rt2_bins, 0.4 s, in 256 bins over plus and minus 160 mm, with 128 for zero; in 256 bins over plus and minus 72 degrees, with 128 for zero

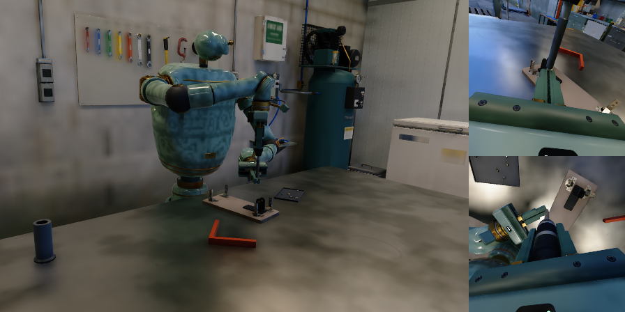R 499 -53 231, 0 0 -100, 71 -70 0, 33. L 490 -45 92, 81 -57 -17, -57 -82 0, 2. Base. Camera 1353 -945 447, -72 66 -21, 67 75 4

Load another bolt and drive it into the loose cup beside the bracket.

0 128 128 121 128 128 128 255 128 128 128 128 128 128 255 128 128 128
